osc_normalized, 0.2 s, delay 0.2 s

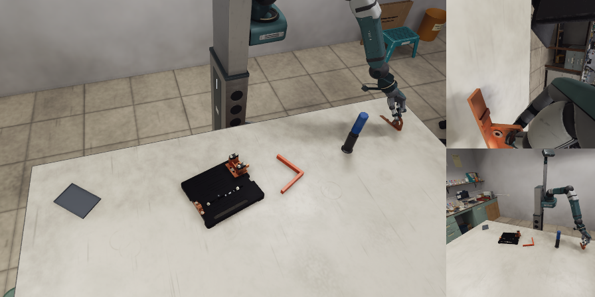R 506 -522 76, -11 -72 -68, 97 7 -24, 0, tips 15 39 124, 17 53 125, 7 45 63. Base. Camera -526 -1241 1047, 20 61 -76, 95 -30 0

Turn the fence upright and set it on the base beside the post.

[-0.077, 0.050, -0.013, -0.026, 0.150, 0.138, 1.00, 0.000, 0.000, 0.000, 0.000, 0.000, 0.000, 0.000, 0.000, 0.000, 0.000, 0.000, 0.000]
